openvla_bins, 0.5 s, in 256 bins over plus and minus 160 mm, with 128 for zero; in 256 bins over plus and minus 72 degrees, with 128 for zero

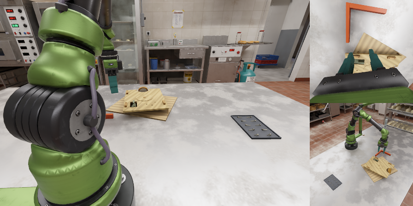R -177 -63 616, 3 92 40, -34 -37 86, 46. Camera 314, -1 -90 -43

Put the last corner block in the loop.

51 141 94 127 118 122 125
